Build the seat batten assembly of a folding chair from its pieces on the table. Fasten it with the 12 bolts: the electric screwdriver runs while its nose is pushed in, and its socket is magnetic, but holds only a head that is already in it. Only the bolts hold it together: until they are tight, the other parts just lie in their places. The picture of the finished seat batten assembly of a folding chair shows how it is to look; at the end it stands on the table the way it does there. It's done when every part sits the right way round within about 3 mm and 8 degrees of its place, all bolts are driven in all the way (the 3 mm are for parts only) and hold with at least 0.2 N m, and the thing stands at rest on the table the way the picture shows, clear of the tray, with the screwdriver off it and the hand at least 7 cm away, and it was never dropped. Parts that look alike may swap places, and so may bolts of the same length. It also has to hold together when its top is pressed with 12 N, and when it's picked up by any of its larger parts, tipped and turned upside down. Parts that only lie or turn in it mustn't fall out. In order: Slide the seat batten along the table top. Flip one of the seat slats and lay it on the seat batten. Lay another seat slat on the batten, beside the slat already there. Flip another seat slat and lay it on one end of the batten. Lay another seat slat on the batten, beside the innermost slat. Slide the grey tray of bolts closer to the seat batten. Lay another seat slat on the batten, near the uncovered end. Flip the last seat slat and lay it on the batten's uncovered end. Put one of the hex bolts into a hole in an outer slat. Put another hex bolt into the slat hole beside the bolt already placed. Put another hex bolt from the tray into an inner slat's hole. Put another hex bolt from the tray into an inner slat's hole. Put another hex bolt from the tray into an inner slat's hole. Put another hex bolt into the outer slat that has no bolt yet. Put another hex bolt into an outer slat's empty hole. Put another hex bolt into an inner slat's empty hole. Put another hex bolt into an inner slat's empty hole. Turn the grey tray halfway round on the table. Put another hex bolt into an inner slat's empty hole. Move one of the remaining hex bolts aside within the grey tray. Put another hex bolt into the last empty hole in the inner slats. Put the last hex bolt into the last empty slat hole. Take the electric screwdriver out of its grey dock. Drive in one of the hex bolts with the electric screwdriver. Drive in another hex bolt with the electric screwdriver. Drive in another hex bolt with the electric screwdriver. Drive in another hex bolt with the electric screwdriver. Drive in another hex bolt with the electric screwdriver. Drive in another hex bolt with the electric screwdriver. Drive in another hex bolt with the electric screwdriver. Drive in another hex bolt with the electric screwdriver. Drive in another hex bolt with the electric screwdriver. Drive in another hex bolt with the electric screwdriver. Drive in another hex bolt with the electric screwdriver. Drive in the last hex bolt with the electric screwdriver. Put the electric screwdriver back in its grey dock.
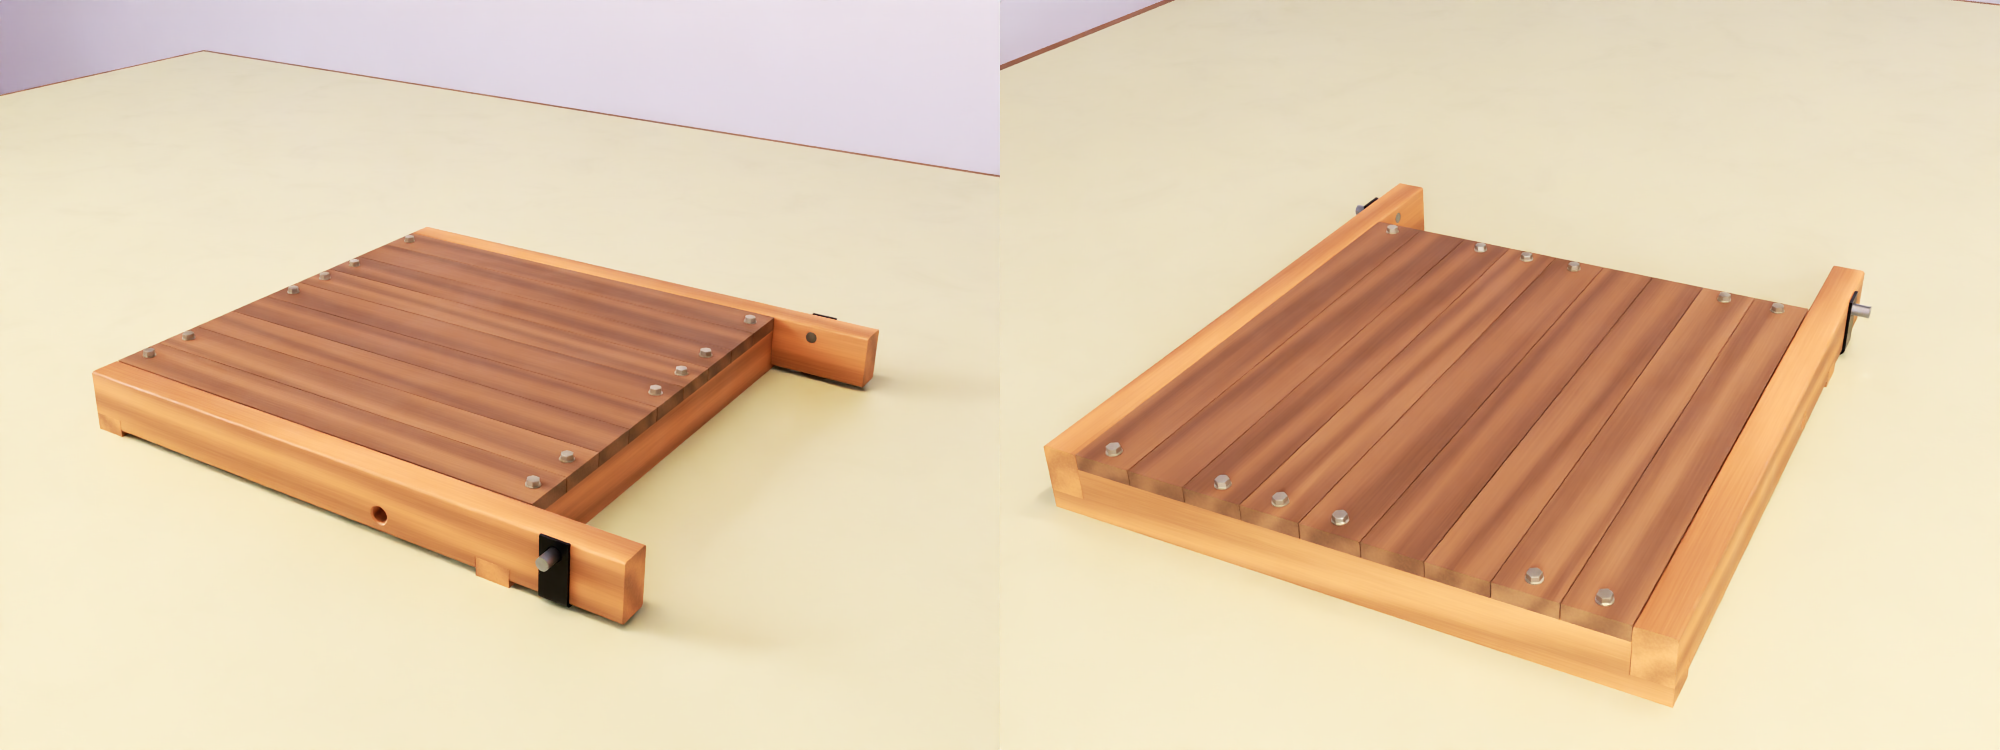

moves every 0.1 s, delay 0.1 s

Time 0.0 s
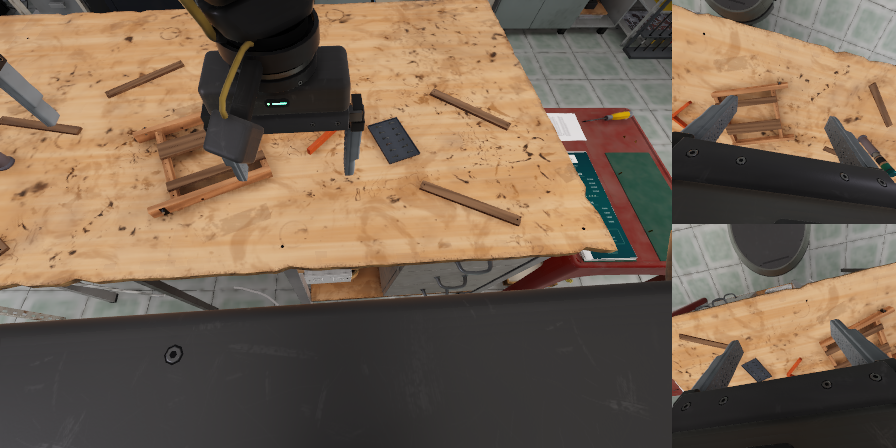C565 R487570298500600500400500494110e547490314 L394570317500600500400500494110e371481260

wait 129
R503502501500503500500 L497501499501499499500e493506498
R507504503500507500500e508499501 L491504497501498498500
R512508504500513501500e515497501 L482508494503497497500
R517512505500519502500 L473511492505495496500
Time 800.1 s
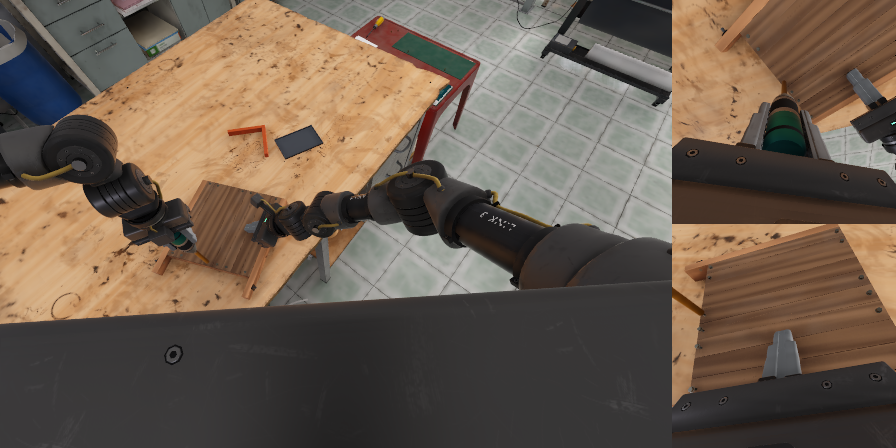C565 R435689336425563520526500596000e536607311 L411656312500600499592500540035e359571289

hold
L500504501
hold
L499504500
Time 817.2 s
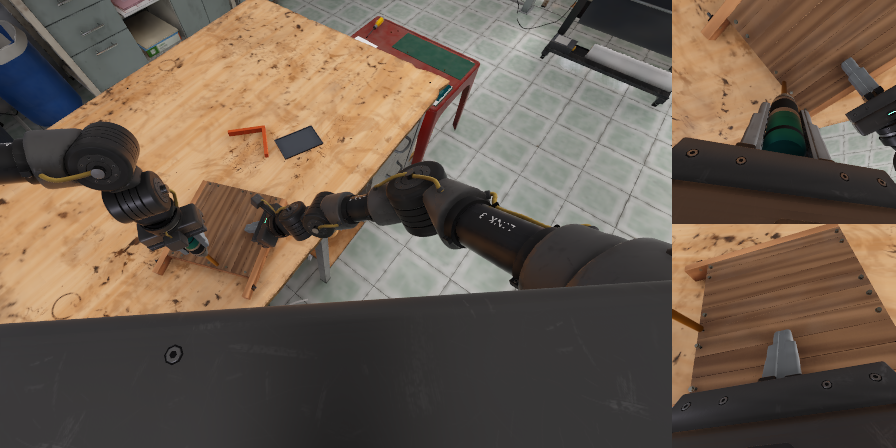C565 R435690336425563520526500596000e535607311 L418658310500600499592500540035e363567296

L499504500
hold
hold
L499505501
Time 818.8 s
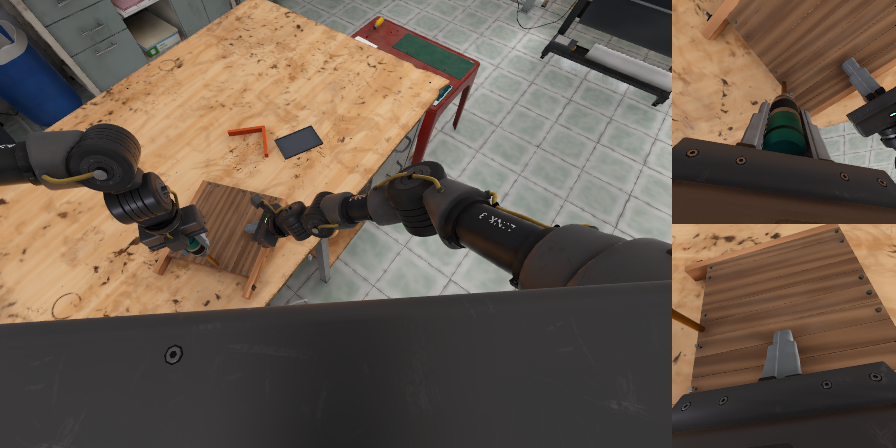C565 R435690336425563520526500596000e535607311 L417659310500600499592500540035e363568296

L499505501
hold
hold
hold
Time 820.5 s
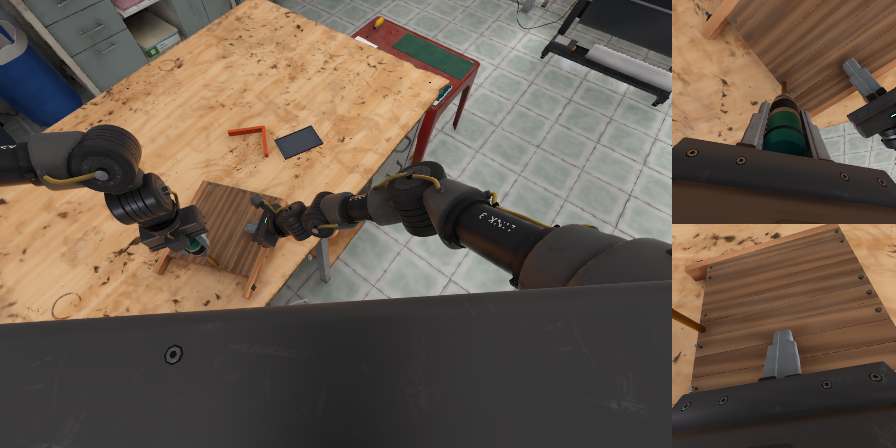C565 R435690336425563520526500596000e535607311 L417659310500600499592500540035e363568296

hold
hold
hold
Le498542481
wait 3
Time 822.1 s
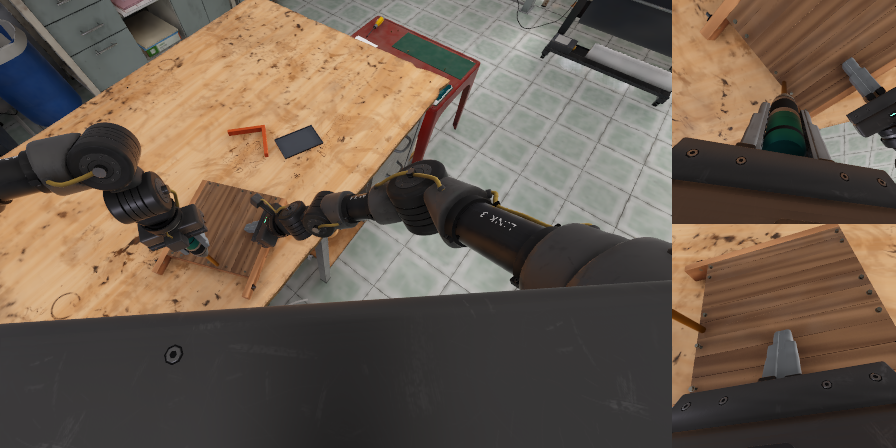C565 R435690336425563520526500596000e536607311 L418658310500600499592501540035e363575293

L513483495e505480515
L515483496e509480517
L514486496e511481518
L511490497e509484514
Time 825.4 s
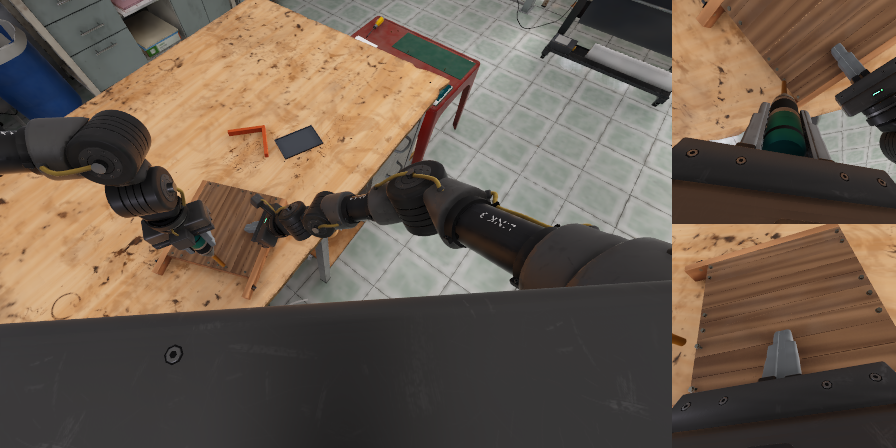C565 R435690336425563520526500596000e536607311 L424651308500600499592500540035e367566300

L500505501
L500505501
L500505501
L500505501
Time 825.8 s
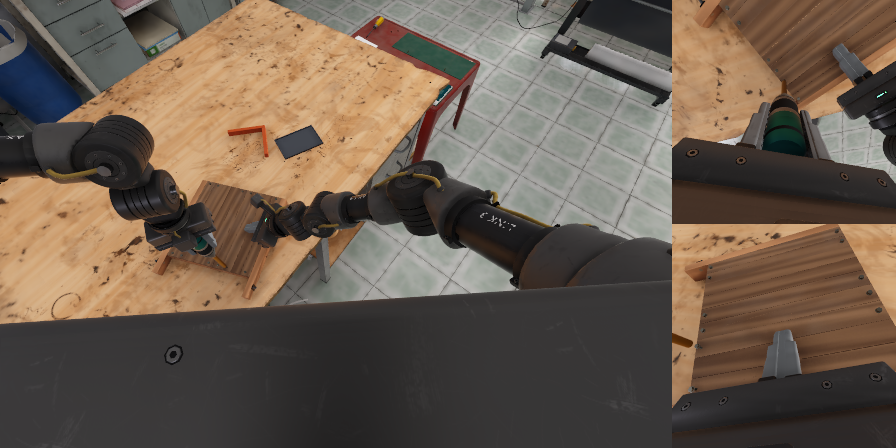C565 R435690336425563520526500596000e536607311 L424654308500600499592500540035e367568300

L500505501
L500505501
L499505501
L499504501
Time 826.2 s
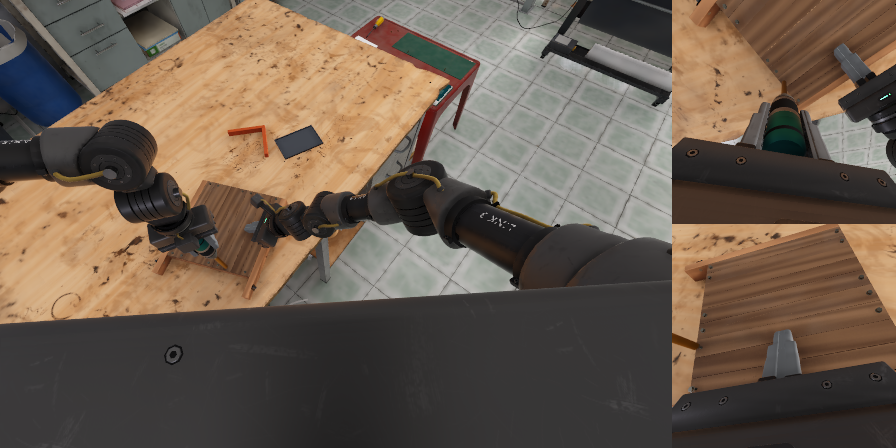C565 R435690336425563520526500596000e536607311 L424656308500600499592500540035e368569300

L499505500
hold
L499504500
hold
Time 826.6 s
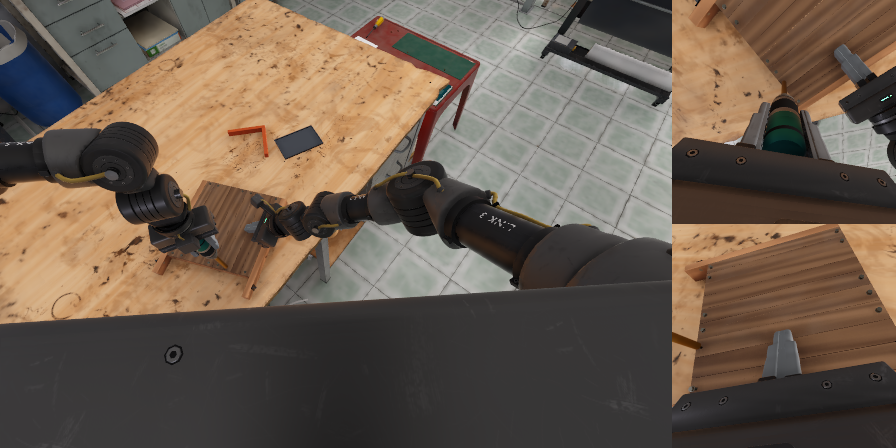C565 R435690336425563520526500596000e536607311 L424657308500600499592500540035e367570300

L499504500
hold
hold
L499504501
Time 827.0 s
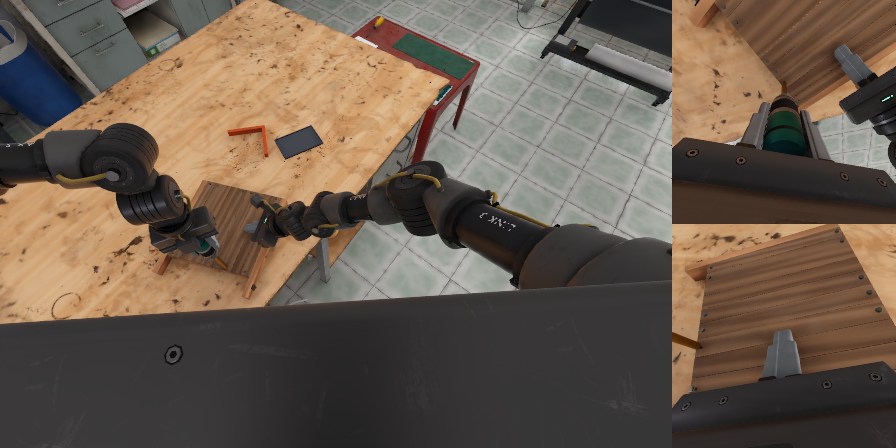C565 R435690336425563520526500596000e536607311 L424657308500600499592500540035e367570300

hold
L499504500
L499504500
hold
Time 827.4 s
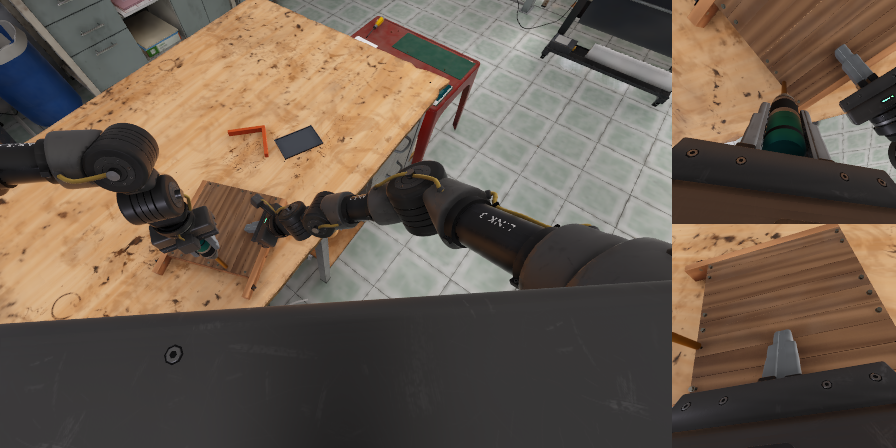C565 R435690336425563520526500596000e536607311 L424657308500600499592500540035e367570300

L499504500
hold
L499505500
hold
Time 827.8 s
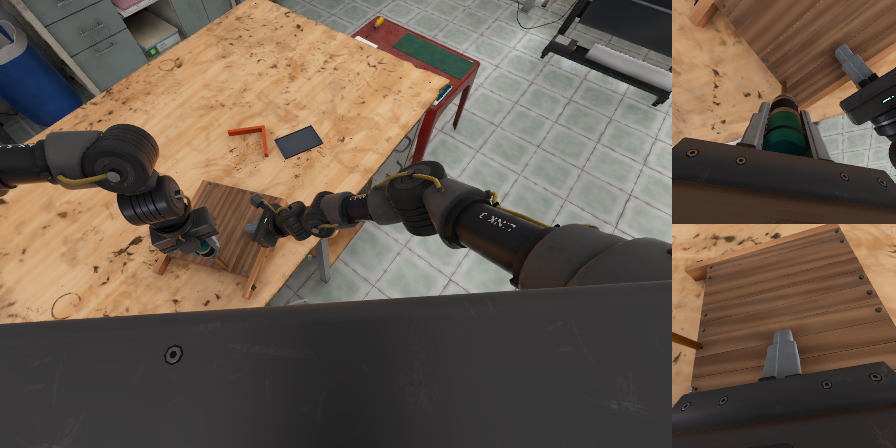C565 R435690336425563520526500596000e535607311 L424658308500600499592500540035e367571299

hold
hold
hold
hold
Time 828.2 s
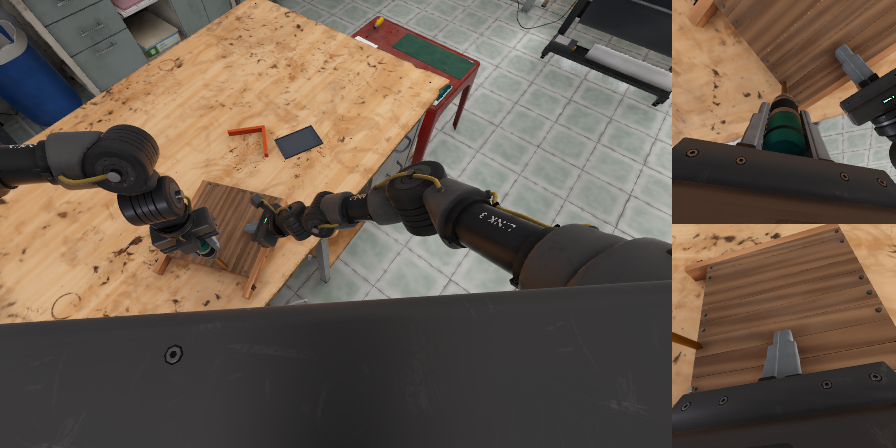C565 R435690336425563520526500596000e535607311 L424658308500600499592500540035e367571299

L499505500
hold
hold
hold
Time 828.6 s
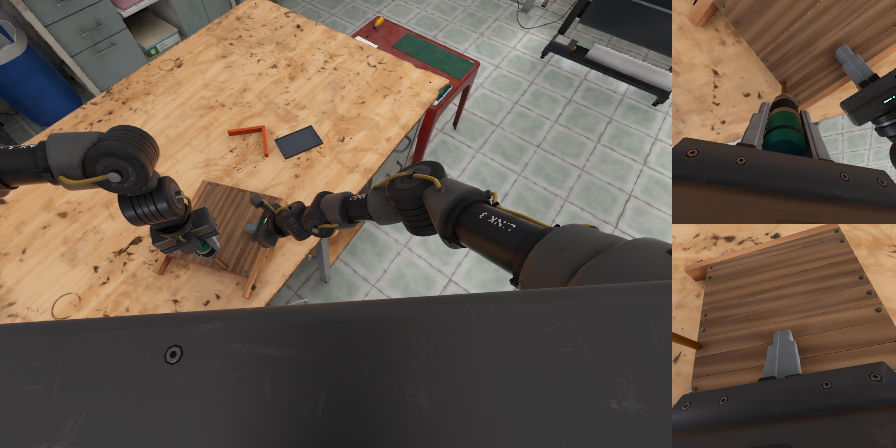C565 R435690336425563520526500596000e535607311 L424658308500600499592500540035e367571299

hold
hold
L499505500
hold
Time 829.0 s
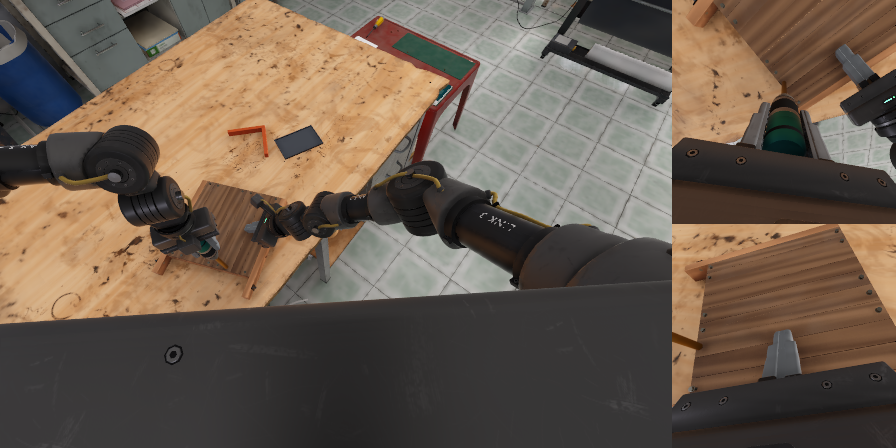C565 R435690336425563520526500596000e535607311 L424658308500600499592500540035e367571299

hold
hold
hold
hold
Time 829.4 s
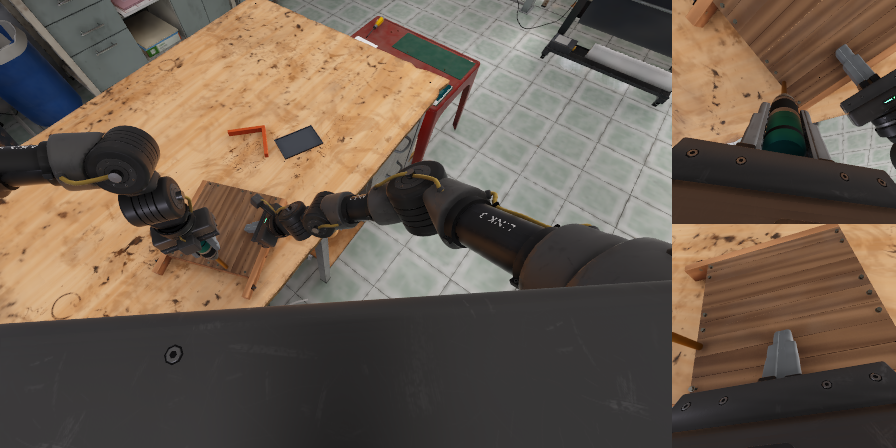C565 R435690336425563520526500596000e535607311 L424658308500600499592500540035e367571299

L499505500
hold
hold
hold
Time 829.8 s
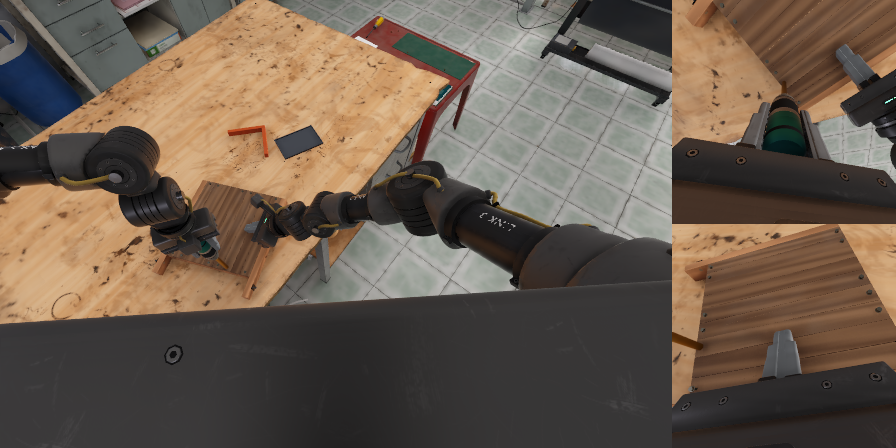C565 R435690336425563520526500596000e535607311 L424659308500600499592500540035e367571299

hold
L499505500
hold
hold
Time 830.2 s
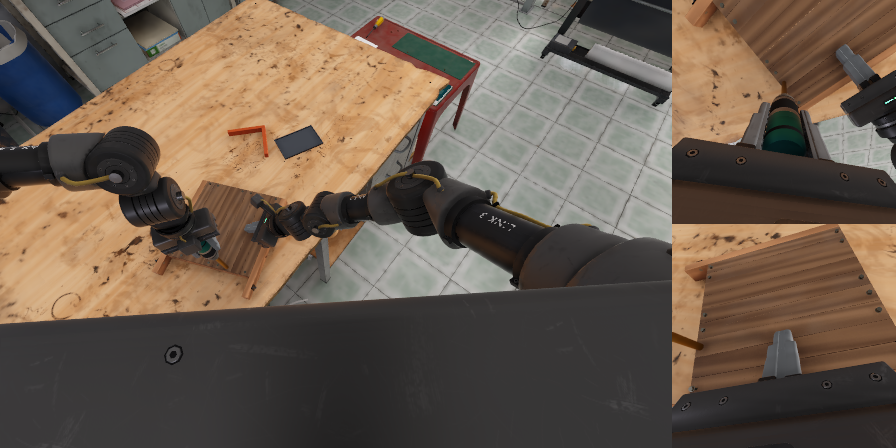C565 R435690336425563520526500596000e535607311 L424659308500600499592500540035e367571299

hold
L499505501
hold
hold
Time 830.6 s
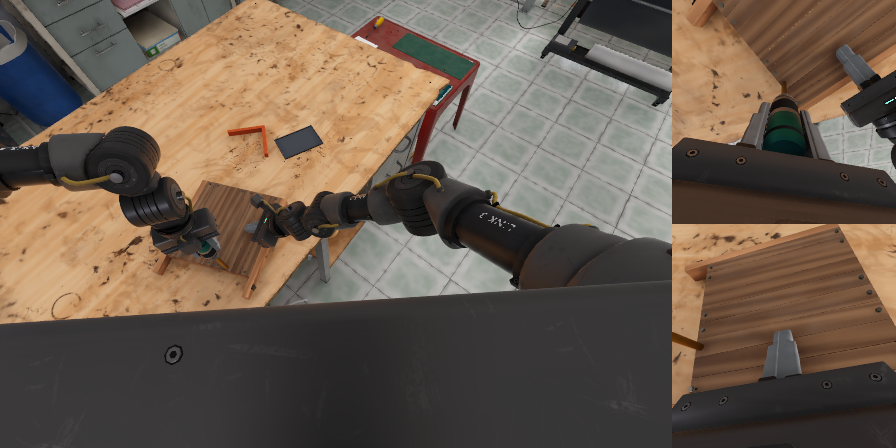C565 R435690336425563520526500596000e535607311 L424659308500600499592500540035e368571300

L499505500
hold
hold
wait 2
Le498529486
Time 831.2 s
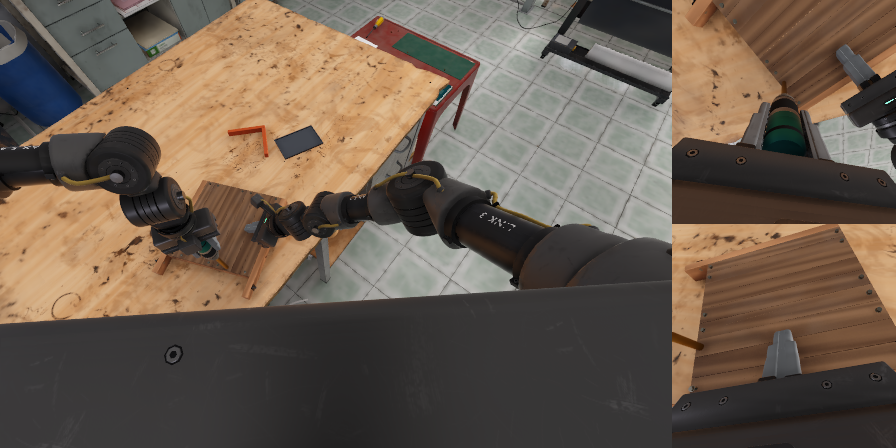C565 R435690336425563520526500596000e535607311 L424659308500600499592500540035e368571299

hold
hold
hold
hold
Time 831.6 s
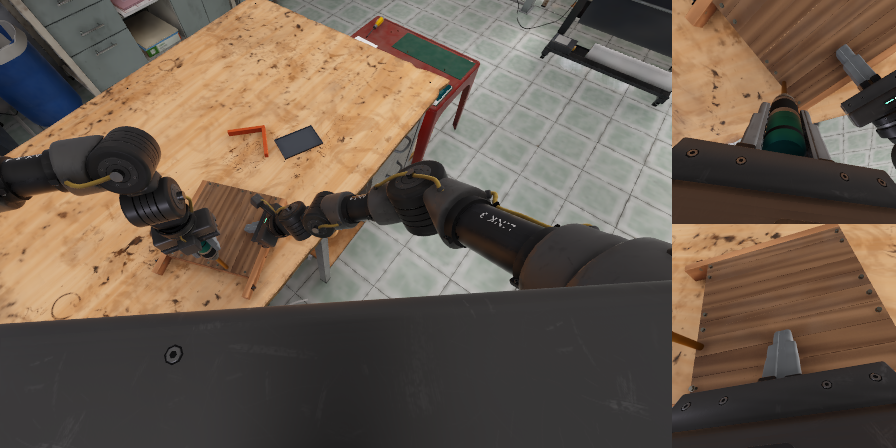C565 R435690337425563520526500596000e536607312 L424659308500600499592500540035e367578296

hold
hold
hold
L499504500
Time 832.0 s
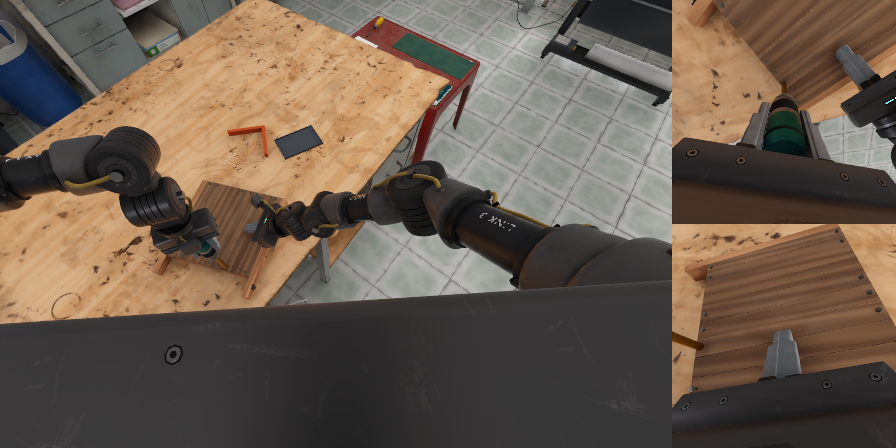C565 R435690336425563520526500596000e535607311 L424659308500600499592500540035e367578296

L500502500e500498502
L501499500e501492505
L503493500e502486509
L508488498e506481513
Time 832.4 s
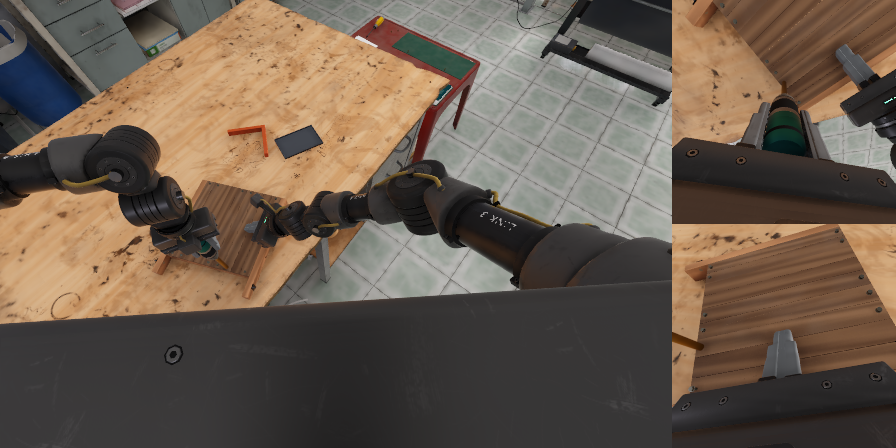C565 R435689336425563520526500596000e536607312 L424658308500600499592501540035e368575298

L517484495e512477520
L522483494e519474525
L526486493e526474529
L524489493e528477526
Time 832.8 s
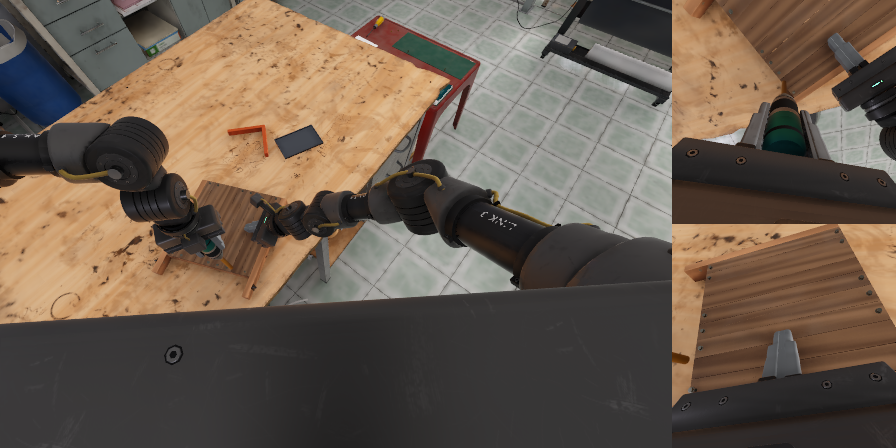C565 R435689336425563520526500596000e536606312 L430652306500600499592500540035e373567305

L518493494e523483520
L510495496
L504498498
hold
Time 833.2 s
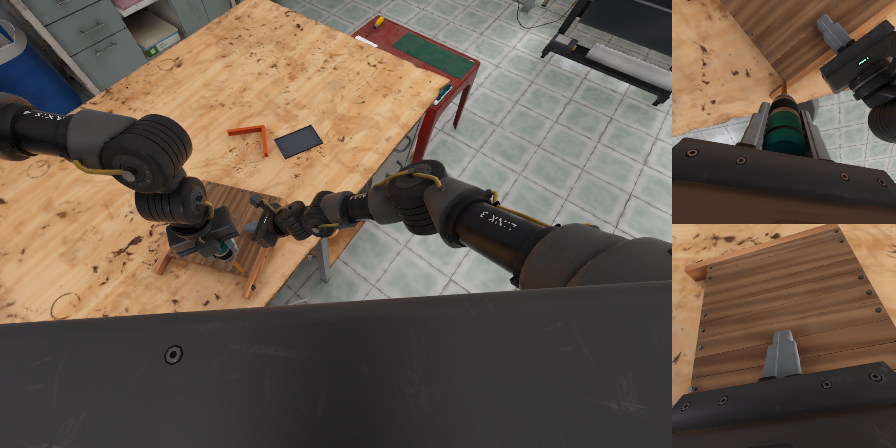C565 R435689336425563520526500596000e536606311 L438649303500600499592500540035e382560313

hold
hold
hold
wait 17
L498501503
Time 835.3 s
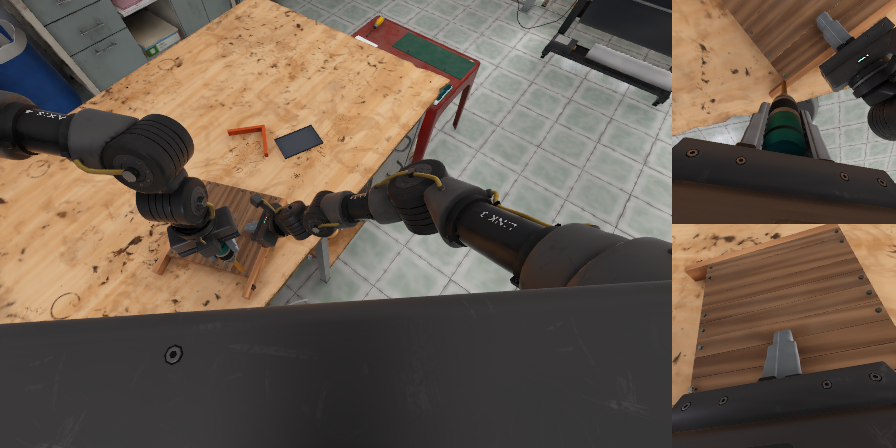C565 R435689336425563520526500596000e536606312 L439649303500600499592500540035e382560313

L496504506
L496506506
L498506504
L499505501
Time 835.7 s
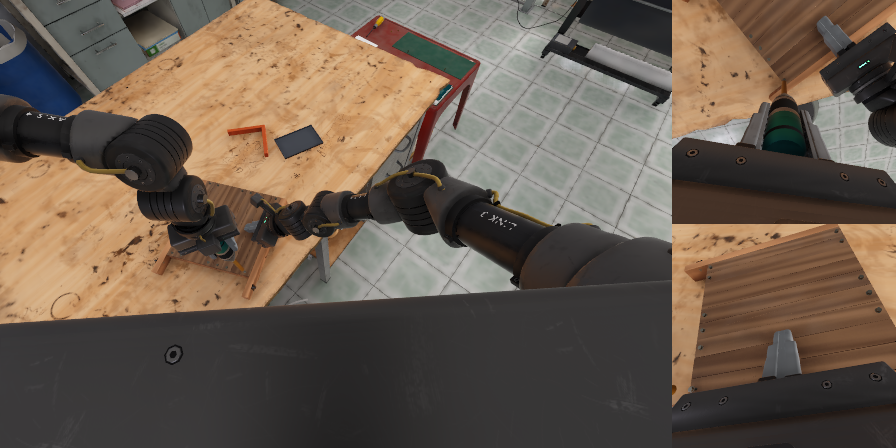C565 R435689336425563520526500596000e536606312 L437651304500600499592500540035e381561312

L500504501
L500504501
L500505501
L499505501
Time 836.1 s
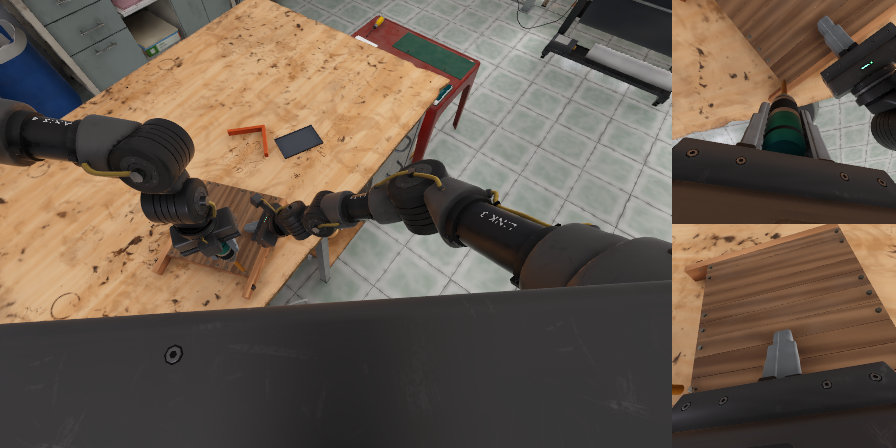C565 R435689336425563520526500596000e536606311 L437653305500600499592500540035e381564312

L499505501
L500504501
L500504500
L500505500
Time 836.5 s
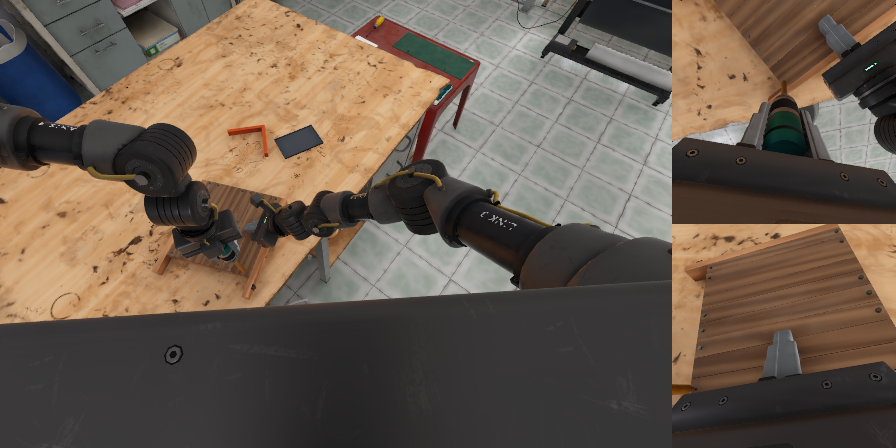C565 R435689336425563520526500596000e536606311 L437655304500600499592500540035e381565312

L499505501
L499505501
L499505501
hold
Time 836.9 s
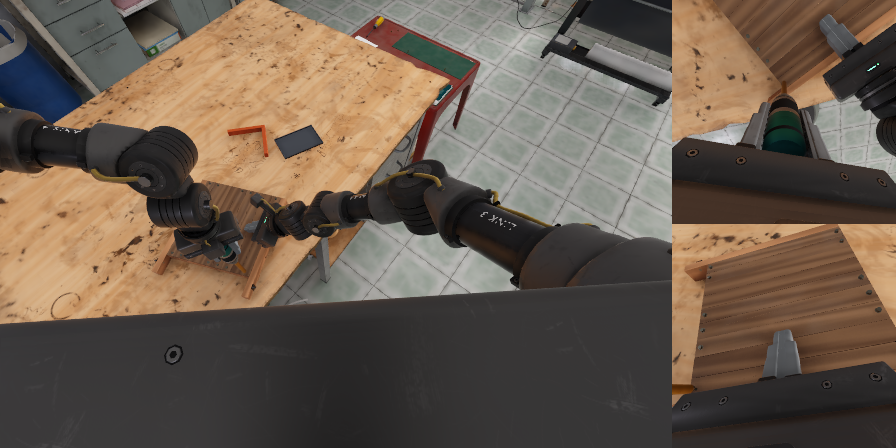C565 R435689336425563520526500596000e536606312 L437656305500600499592500540035e381566312

hold
L499503501
L499504501
hold
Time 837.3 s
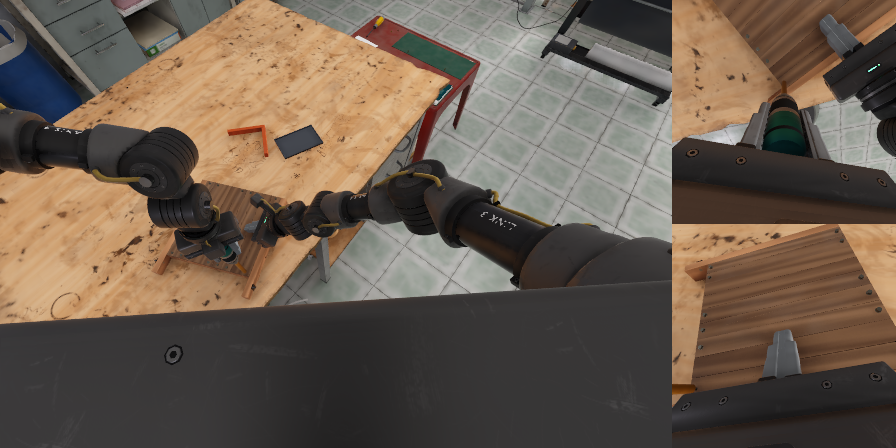C565 R435689336425563520526500596000e536606312 L437657305500600499592500540035e381567312

L499504501
hold
hold
L499504501
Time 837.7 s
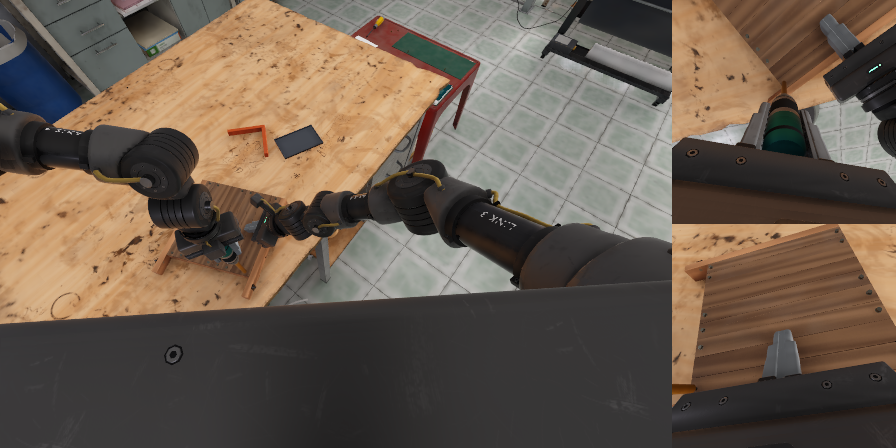C565 R435689336425563520526500596000e536606312 L437657305500600499592500540035e381567311

hold
hold
L499504501
hold
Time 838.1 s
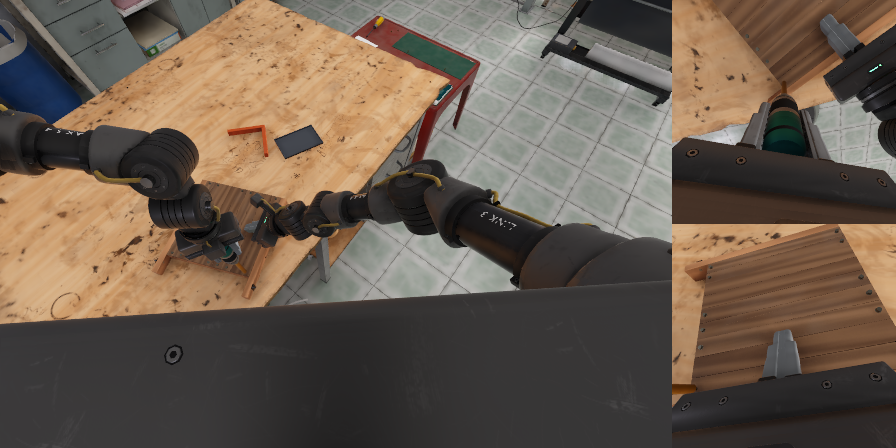C565 R435689336425563520526500596000e536606312 L437657305500600499592500540035e381567311

hold
L499504501
hold
hold
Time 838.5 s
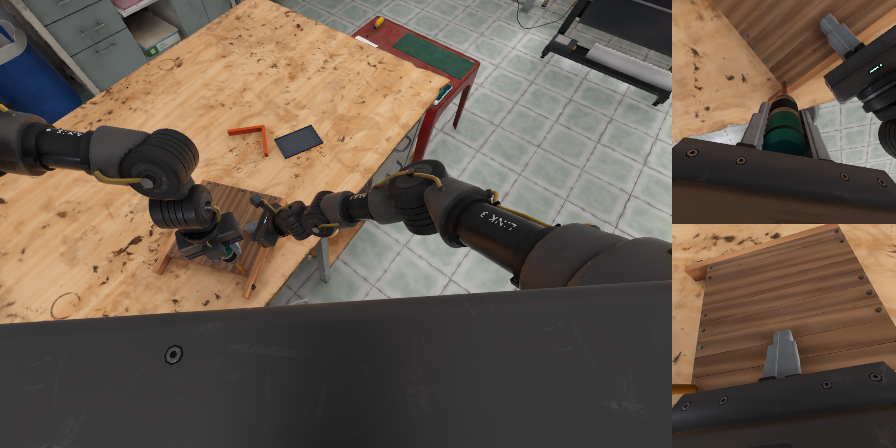C565 R435689336425563520526500596000e536606312 L437657305500600499592500540035e381567311

L499504501
hold
hold
L499504501
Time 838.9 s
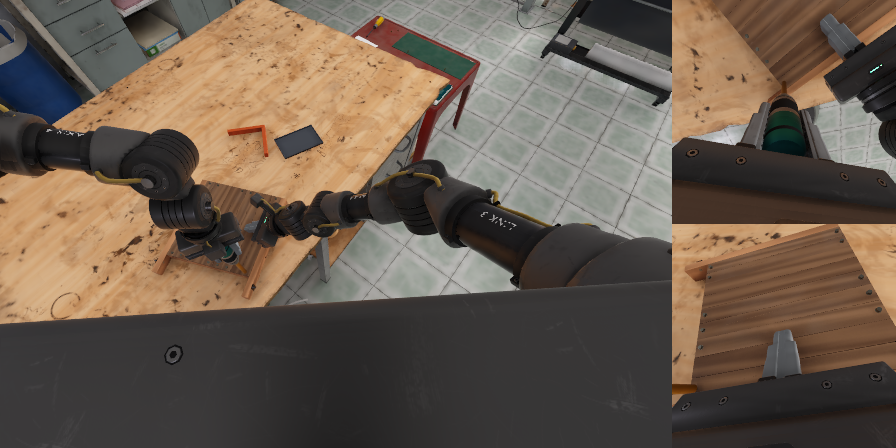C565 R435689336425563520526500596000e536606312 L437658305500600499592500540035e381567311

L499505501
hold
hold
hold
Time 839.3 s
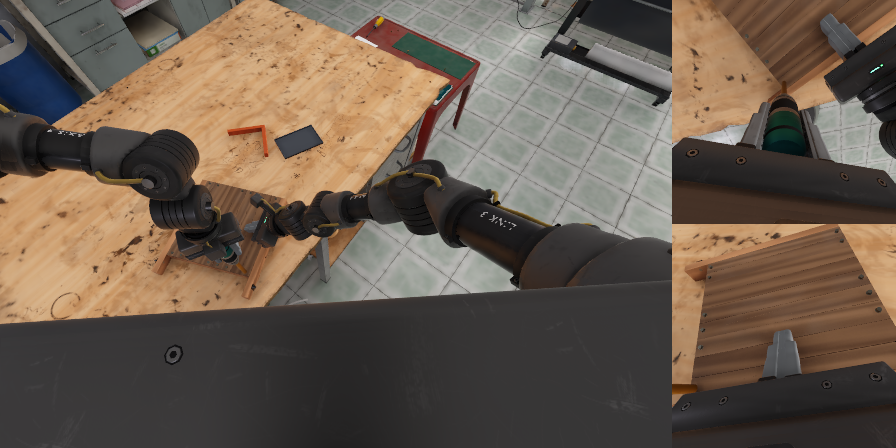C565 R435689336425563520526500596000e536606312 L437658305500600499592500540035e381568311

hold
hold
hold
L499505501
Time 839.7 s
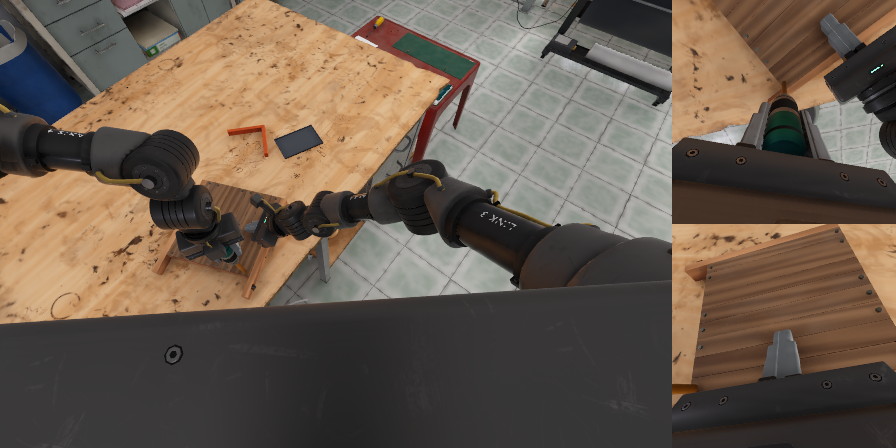C565 R435689336425563520526500596000e536606312 L437658305500600499592500540035e381568311

hold
hold
hold
hold
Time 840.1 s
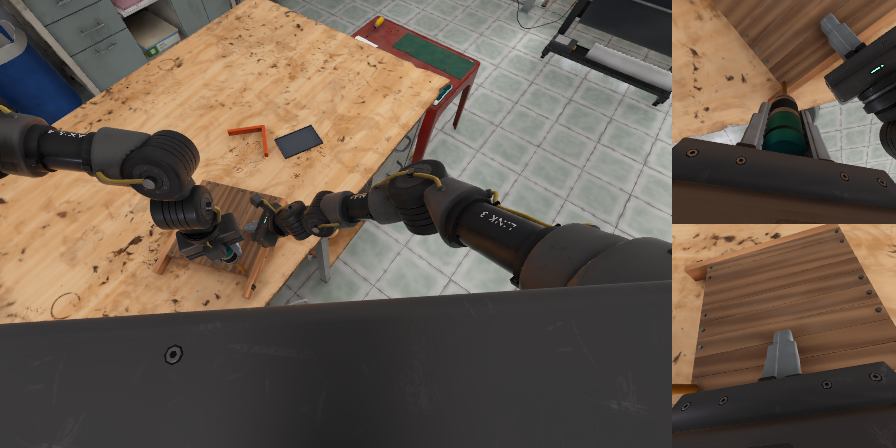C565 R435689336425563520526500596000e536606312 L437658305500600499592500540035e381568311

hold
hold
hold
L499505500
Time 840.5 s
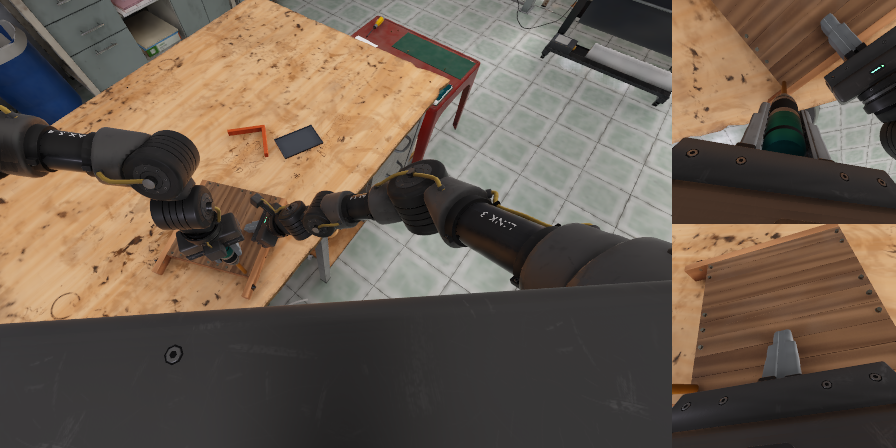C565 R435689336425563520526500596000e536606312 L437658305500600499592500540035e381568311

hold
hold
L499504501
hold
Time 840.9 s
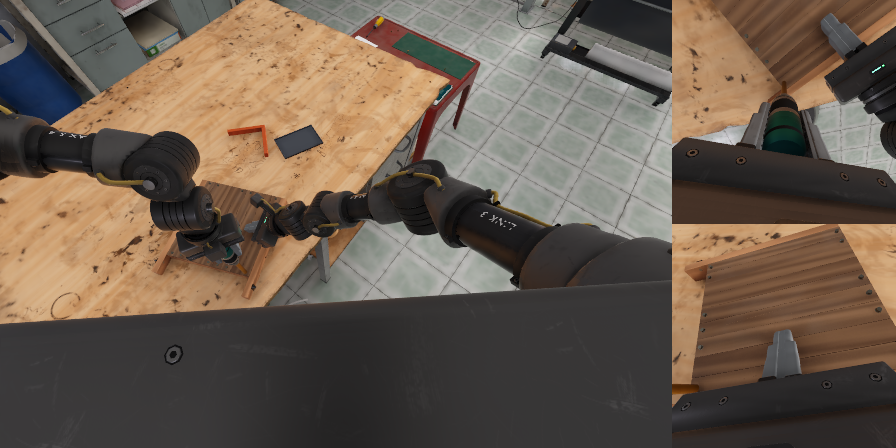C565 R435689336425563520526500596000e536606312 L437658305500600499592500540035e381568311

L499505501
hold
hold
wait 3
Le492541480
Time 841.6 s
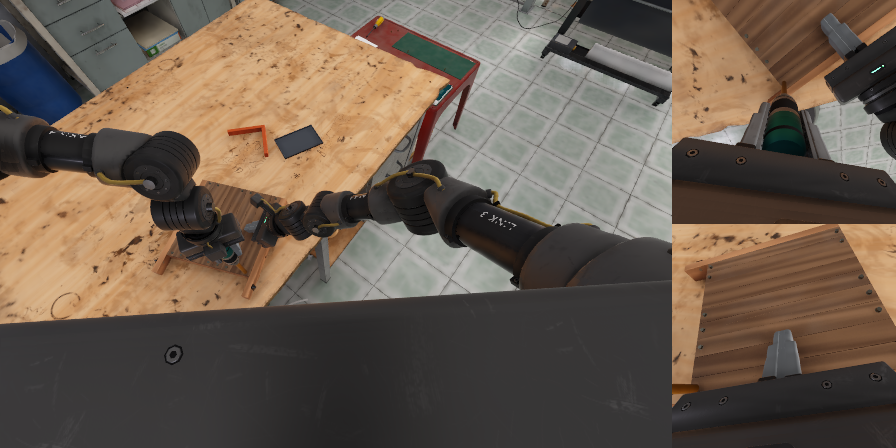C565 R435689336425563520526500596000e536606312 L437658305500600499592500540035e381568311

hold
hold
hold
hold
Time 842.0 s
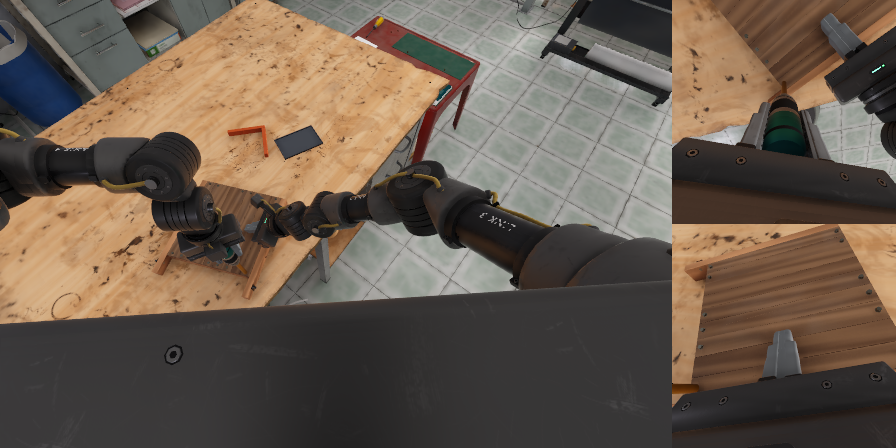C565 R435690336425563520526500596000e536607311 L437659305500600499592500540035e379578307

hold
hold
hold
hold
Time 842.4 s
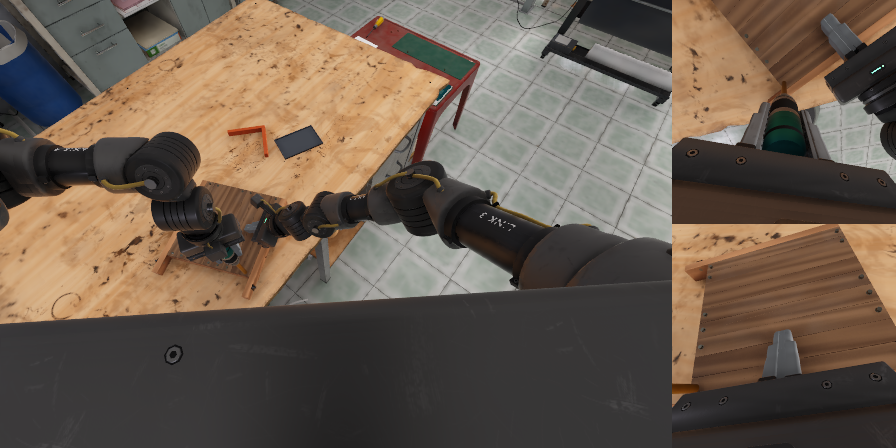C565 R435690336425563520526500596000e535607311 L437659305500600499592500540035e379578307

hold
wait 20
L499503501
L499500501e500495503
L499495500e500486506
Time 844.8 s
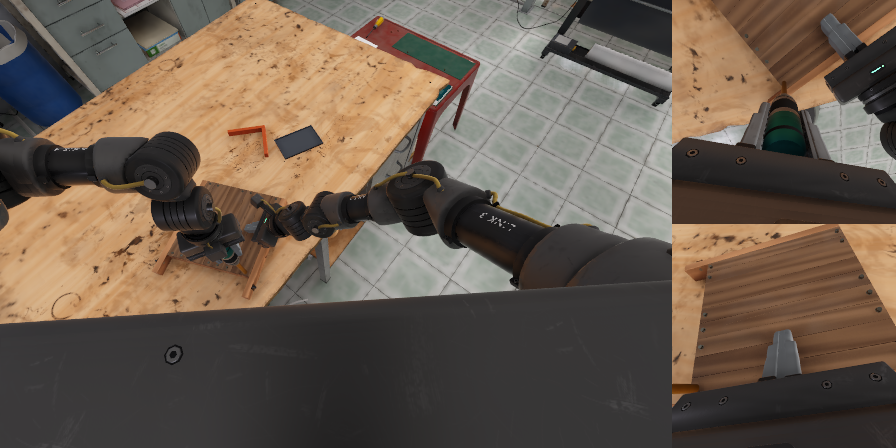C565 R435689336425563520526500596000e536607312 L437658305500600499592500540035e379577307

L498490500e501480508
L498489500e501479508
L499489500
L500493501e501489504
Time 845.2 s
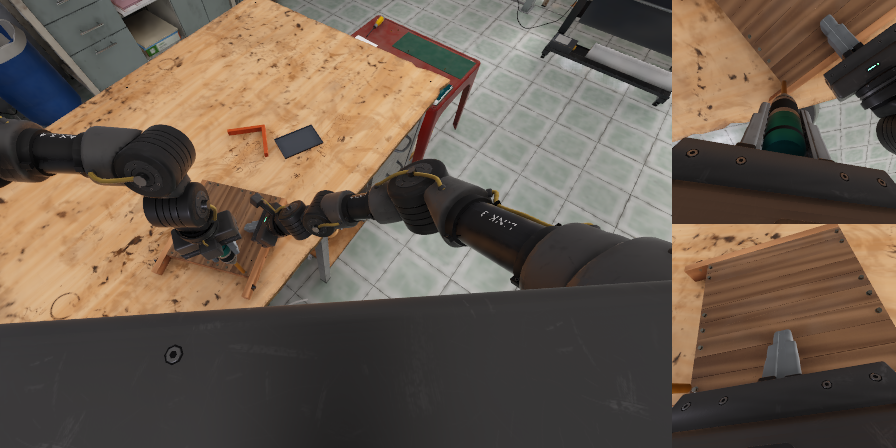C565 R435689336425563520526500596000e536606312 L437654304500600499592500540035e379571309

hold
hold
hold
hold
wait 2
